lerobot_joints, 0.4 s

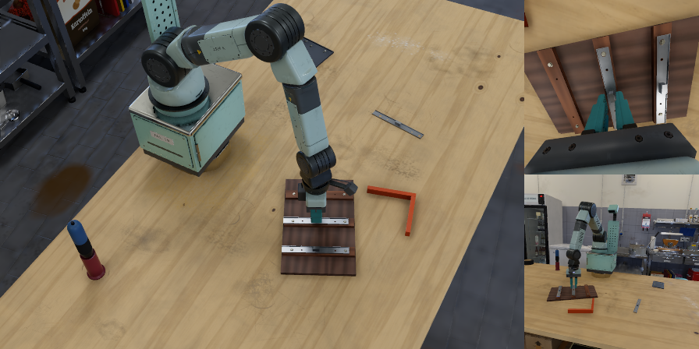R joints 0 53 -8 111 23 17 126, 437 -81 48, 0 0 -100, 45 -89 0, 18. Camera 917 -1001 1465, -37 53 -77, 86 51 -6
{"j1.pos": 0.2, "j2.pos": 53.0, "j3.pos": -8.1, "j4.pos": 111.1, "j5.pos": 23.3, "j6.pos": 17.4, "j7.pos": 125.7, "grip.pos": 19}

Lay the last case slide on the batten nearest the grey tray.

{"j1.pos": -6.2, "j2.pos": 48.3, "j3.pos": -7.9, "j4.pos": 107.9, "j5.pos": 14.0, "j6.pos": 24.6, "j7.pos": 121.6, "grip.pos": 42}
